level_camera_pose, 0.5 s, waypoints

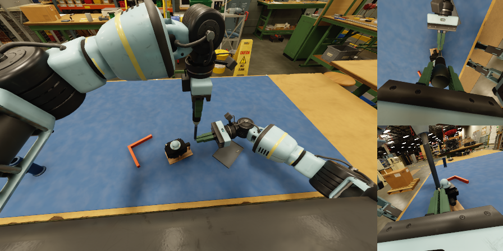R 44 458 306, -97 12 -21, -21 0 98, 3. L 28 276 302, 1 100 0, 7 0 -100, 35. Base. Head -4 50. Camera 1342, 0 77 64, 100 0 0
R511614327403512479479500598003 L507569326501600500507500400035 B500500500 E500500

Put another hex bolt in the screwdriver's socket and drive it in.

R500609329411527463462499592000 L496576321501600500507500400000
